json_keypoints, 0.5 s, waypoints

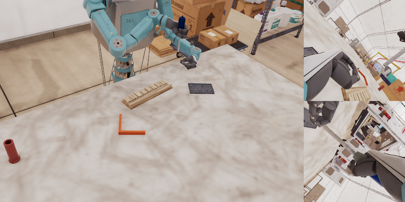R 504 85 340, 97 -23 -6, 23 97 -3, 0, tips 37 65 102, 19 34 73, 5 33 72. L 477 118 129, -5 -100 8, -100 5 -2, 0, tips 18 -40 106, 19 -53 108, 7 -44 70. Base. Camera 1548 -922 1060, -61 47 -64, 57 82 6
{"right": {"points": [386.9, 112.6, 346.5, 501.2, 75.2, 340.1, 505.8, 94.6, 339.5], "thumb": [36.6, 65.3, 101.5], "index": [19.4, 33.9, 73.3], "middle": [5.4, 33.0, 72.4]}, "left": {"points": [482.6, 237.4, 118.5, 467.1, 118.4, 128.4, 487.0, 117.5, 128.8], "thumb": [17.9, -40.1, 106.0], "index": [19.1, -52.6, 107.6], "middle": [6.7, -43.8, 70.0]}, "base": [0.0, 0.0, 0.000]}

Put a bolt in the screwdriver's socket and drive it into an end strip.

{"right": {"points": [382.3, 122.4, 348.8, 495.8, 82.8, 342.2, 500.8, 102.1, 341.6], "thumb": [33.6, 71.3, 98.5], "index": [22.4, 46.0, 53.4], "middle": [5.6, 43.1, 54.9]}, "left": {"points": [472.2, 223.8, 98.8, 473.2, 106.7, 127.1, 493.1, 108.7, 127.4], "thumb": [17.9, -41.5, 105.0], "index": [19.4, -51.1, 107.3], "middle": [6.7, -43.9, 70.2]}}
